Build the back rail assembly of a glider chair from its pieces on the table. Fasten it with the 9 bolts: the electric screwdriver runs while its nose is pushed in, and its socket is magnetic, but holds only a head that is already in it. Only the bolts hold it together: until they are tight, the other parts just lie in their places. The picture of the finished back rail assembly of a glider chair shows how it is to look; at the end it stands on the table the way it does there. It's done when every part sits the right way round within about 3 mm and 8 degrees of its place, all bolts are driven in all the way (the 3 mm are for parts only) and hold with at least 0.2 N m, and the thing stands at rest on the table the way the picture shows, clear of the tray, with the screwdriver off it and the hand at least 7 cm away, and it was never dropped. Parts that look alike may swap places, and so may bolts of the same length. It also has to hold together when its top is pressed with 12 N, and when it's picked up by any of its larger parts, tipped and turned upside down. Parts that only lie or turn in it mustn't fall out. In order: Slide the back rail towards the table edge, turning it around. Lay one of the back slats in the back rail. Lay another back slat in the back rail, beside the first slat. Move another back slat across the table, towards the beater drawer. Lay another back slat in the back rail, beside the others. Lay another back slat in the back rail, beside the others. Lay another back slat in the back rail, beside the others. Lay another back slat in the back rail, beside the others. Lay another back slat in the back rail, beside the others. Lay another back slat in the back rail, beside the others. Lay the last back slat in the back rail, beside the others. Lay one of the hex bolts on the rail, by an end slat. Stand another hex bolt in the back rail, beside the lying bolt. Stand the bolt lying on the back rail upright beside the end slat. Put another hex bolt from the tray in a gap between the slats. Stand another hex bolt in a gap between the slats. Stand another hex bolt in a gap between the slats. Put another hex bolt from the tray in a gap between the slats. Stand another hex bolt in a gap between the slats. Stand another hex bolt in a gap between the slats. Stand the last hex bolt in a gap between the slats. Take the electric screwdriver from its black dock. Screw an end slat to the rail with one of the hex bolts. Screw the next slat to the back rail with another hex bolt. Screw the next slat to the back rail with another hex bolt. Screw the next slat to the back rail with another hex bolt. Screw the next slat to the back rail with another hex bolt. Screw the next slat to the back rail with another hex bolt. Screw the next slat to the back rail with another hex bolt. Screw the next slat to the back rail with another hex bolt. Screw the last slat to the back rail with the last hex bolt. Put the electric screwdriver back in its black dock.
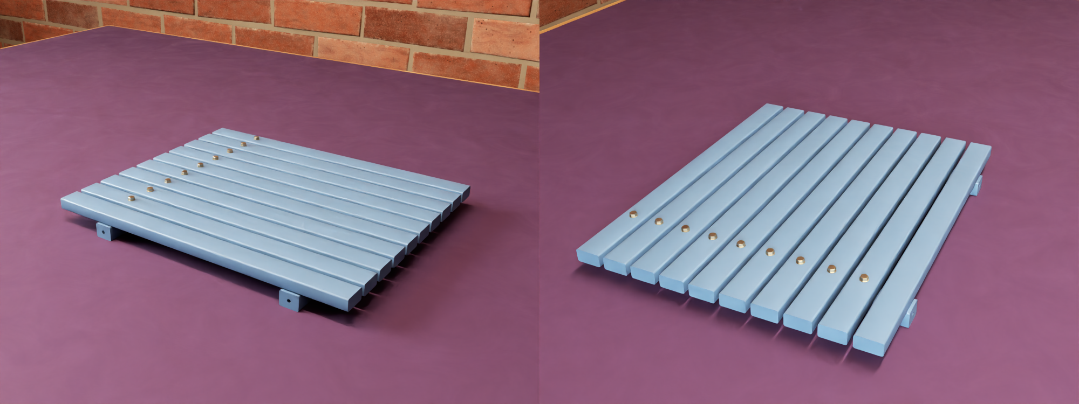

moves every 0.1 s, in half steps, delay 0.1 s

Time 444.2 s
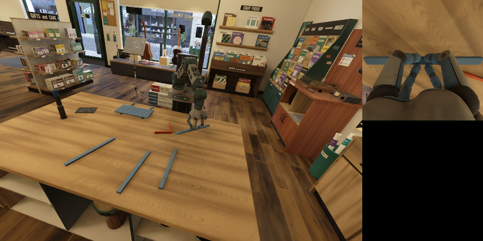C530 R536655492499600500402499517021t500481657i519500658m500521658r480500658e518551550

R403494533502456500500
R402494536502458501500
R402494537502458501500
R405496539500456502500
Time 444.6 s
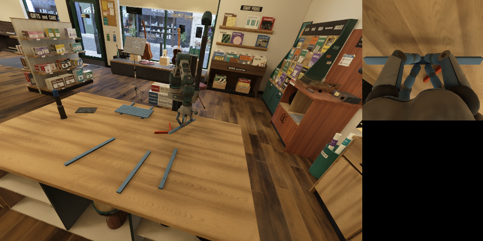C530 R517654499499600500401499489021t500481657i519500658m500521658r480500658e507547555

R406496545500456502500
R408498551502456501500
R406500553502456501500
R406500553502456501500
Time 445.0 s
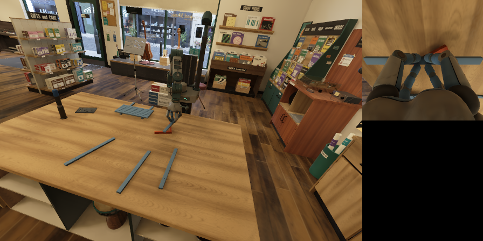C530 R495653510498600500412498453021t500481657i519500658m500521658r480500658e492541564

R408498552502456501500
R410498552502456501500
R411500554502456501500e445494543
R414500557502456501500
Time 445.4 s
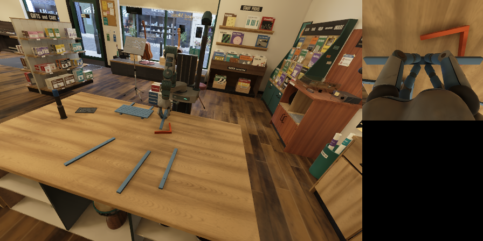C530 R478653520497600500429498430021t500481657i519500658m500521658r480500658e484539571

R416500561502456501500
R419500562502454501500
R419498564504454501500
R418496568504454501500
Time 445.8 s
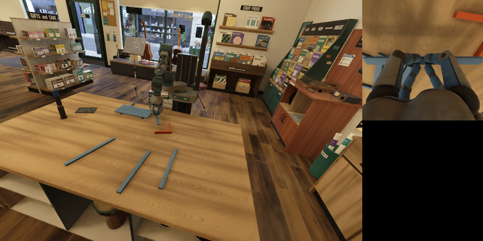C530 R460653533496600500456499410021t500481657i519500658m500521658r480500658e473537581

R420496568502454501500
R420496568502454501500
R422498567502454501500
R426500573504452501500
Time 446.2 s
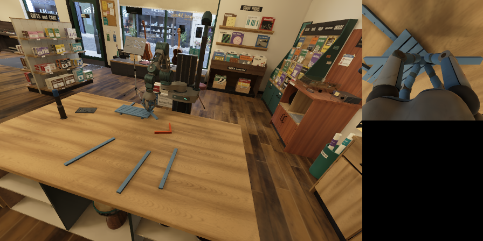C530 R442653548495600501489500401021t500481657i519500658m500520658r480500658e465536592

R431500576504450501500
R433500575504450501500
R435500577502452501500
R437500578502452501500
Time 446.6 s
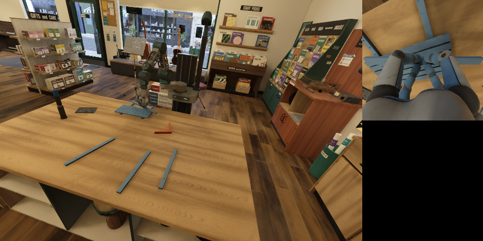C530 R427653564495600502526503403021t500481657i519500658m500520658r480500658e458535603

R444506570502458501500
R456516555504468501500
R471524532502480501500
R485526514500490502500
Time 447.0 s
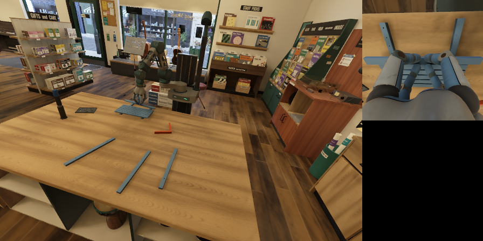C530 R416656578494600502553505415021t500481657i519500658m500520658r480500658e451536611

R495522505
R499514502
R500506500
R500502500
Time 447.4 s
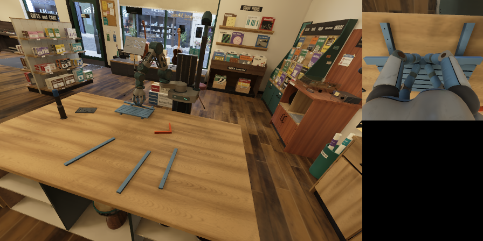C530 R415660578493600502554505416021t500481657i519500658m500520658r480500658e449537610

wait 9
R500500500
R500504500500500498500
R498506500
R498508500
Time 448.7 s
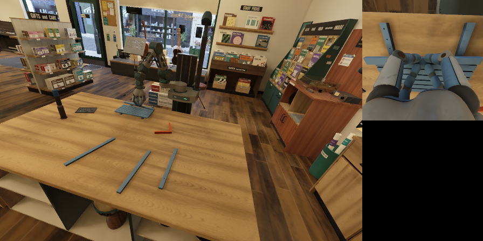C530 R415660578494600501554504416021t500481657i519500658m500520658r480500658e448538609

R500506498
R500504498
R500504500
hold
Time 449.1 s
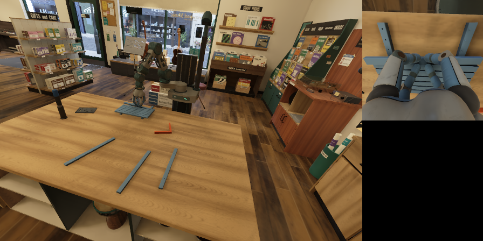C530 R415662578494600501554504416021t500481657i519500658m500520658r480500658e447538608

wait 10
Rt500517491i473500484m500473484r528500484
Rt500515492i477500487m500477487r525500486
Rt500513493i479500488m500478488r523500488
Rt500508496i487500493m500486493r514500493
Rt500502499i497500498m500496498r505500498
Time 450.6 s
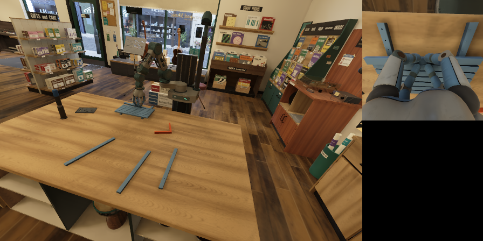C530 R415662578494600501553504416021t500481657i519500658m500521658r480500658e447538609

Rt500500501i501500500m500499500r501500500
Rr501500499
hold
Rt500499499i501500500m500500499r499500499
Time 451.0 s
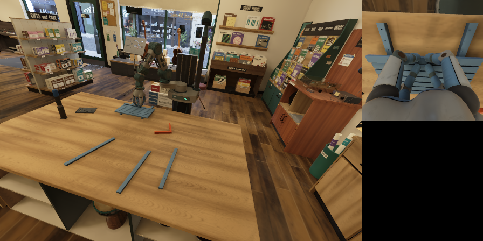C530 R415662578494600501554504416021t500480658i520500658m500520658r480500658e447539608

hold
Rm500501500
hold
Rt500498500i502500500m500502500r498500500
hold
Rt500496500i504500500m500504500r496500500
hold
Ri503500500
hold
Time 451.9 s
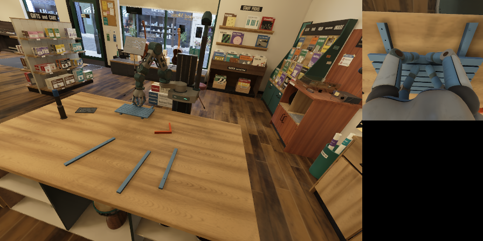C530 R415662578494600501554504416031t500475657i524500658m500524657r475500657e447538608

Rt500493500i508500500m500508500r492500500
hold
hold
hold
hold
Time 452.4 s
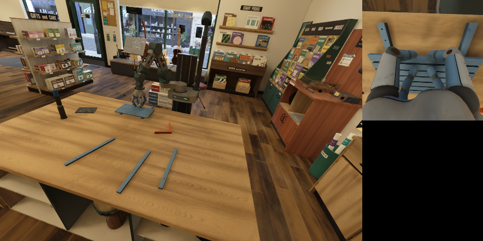C530 R415662578494600501554504416045t500468657i532500658m500532657r468500657e447538608

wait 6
R500498500
R500492498
R498480492
R497468482500500498500
R497458472499500494500
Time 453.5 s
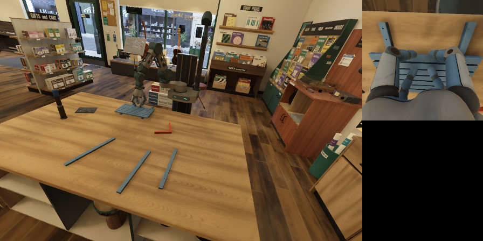C530 R415659577494600501554504416046t500468657i533500658m500533657r467500657e449537610

R494454462498500492500
R492456461499500494500
R492468469501500496500
R493482481499502496500
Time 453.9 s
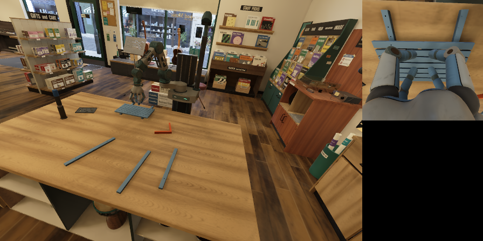C530 R413650570498600500554501416046t500468657i533500658m500533657r467500657e450536609

R496492491
R500498498500500500500
hold
hold
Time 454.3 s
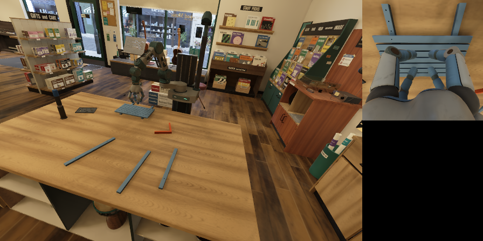C530 R413648568500600500553500415046t500468657i533500658m500533657r467500657e450537609

hold
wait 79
R503500495
R508500483498500500500
R516500465496500501500
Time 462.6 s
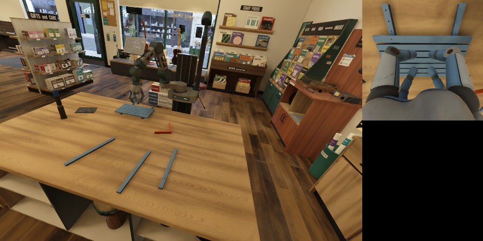C530 R413648567499600500553500415046t500468657i533500658m500533657r467500657e450537608

R527502444494500501500
R536502423492500502500
R541502411490500502500e511508464
R545500408490500501500
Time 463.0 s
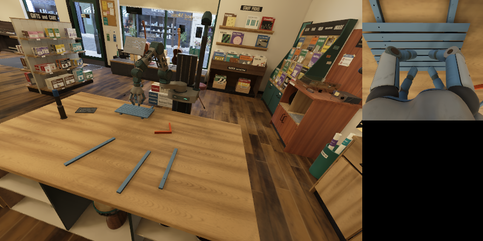C530 R419649554498600495553497415046t500468657i533500658m500533657r467500657e452538601

R545502410490500501500
R547504410490500502500
R550504413490500502500
R551502417488500503500
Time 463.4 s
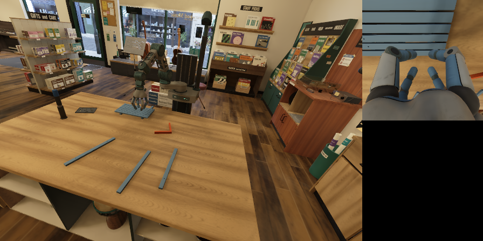C530 R429649534497599489553492416046t500468657i533500658m500533657r467500657e456540591

R553502416488500503500
R556502413490500502500
R557502415490500502500
R557502417490500502500
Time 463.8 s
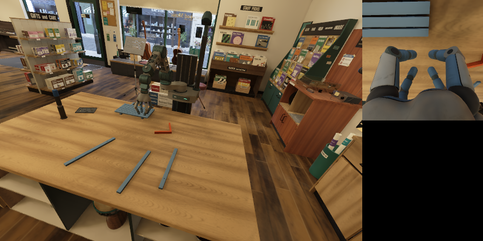C530 R439650518495598482553488416046t500468657i533500658m500533657r467500657e461541583

R560502419490500502500
R564502418490500502500
R566502419490500501500
R567502423490500501500
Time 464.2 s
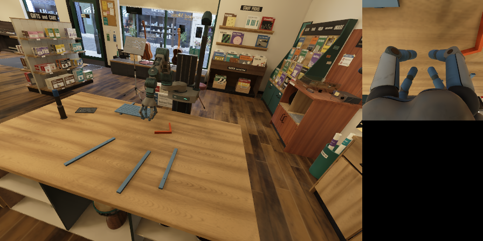C530 R454650498494597475553482417046t500468657i533500658m500533657r467500657e470546570

R565504423490500502500
R567506423490498502500
R567506425490500502500
R567502429490500502500
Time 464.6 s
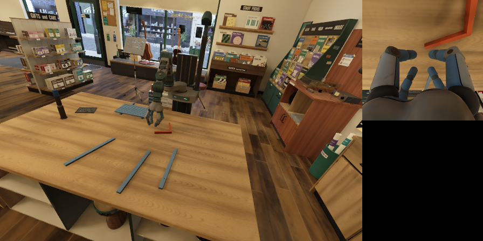C530 R466651483493595470554478419046t500468657i533500658m500533657r467500657e476549562

R571500432490500502500
R575500431490500502500
R577502431490500502500
R578504433490500502500e550538462
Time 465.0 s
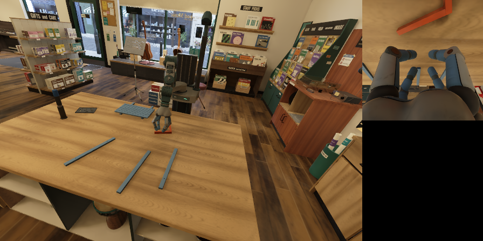C530 R481651468491593464554474420046t500468657i533500658m500533657r467500657e487554553

R576504433490500502500
R574504434490500502500
R572504436490500502500
R561502447492500502500
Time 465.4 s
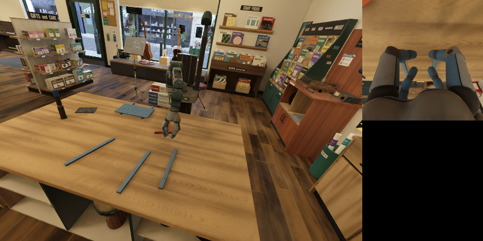C530 R500652451490590458555469422046t500468657i533500658m500533657r467500657e501565543

R542500464494500501500
R525500477
hold
hold
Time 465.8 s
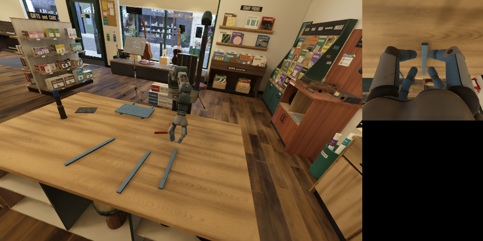C530 R508653444489589455555468423046t500468657i533500658m500533657r467500657e506569540

hold
R500500500
hold
hold
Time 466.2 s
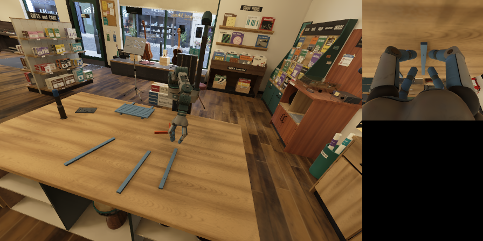C530 R508653444489589455555467423046t500468657i533500658m500533657r467500657e506569540

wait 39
R499504494
R499508488
R497516474
R495524464498500500500
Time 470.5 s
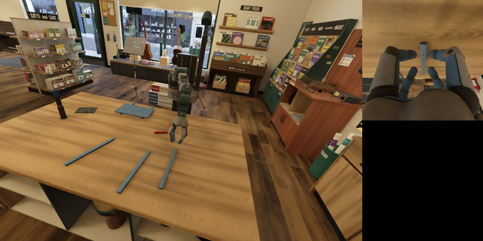C530 R508654442489589455555468423046t500468657i533500658m500533657r467500657e507573537

R493528458
R492530461
R494528470
R497528482
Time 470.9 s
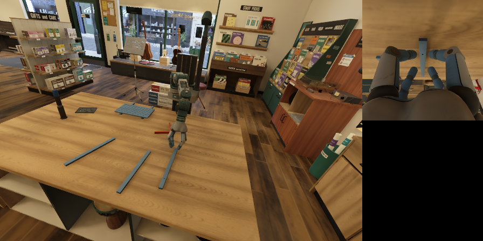C530 R506660434489588455555467423046t500468657i533500658m500533657r467500657e509585532

R498524492
R500520498
R500516500
R502512500
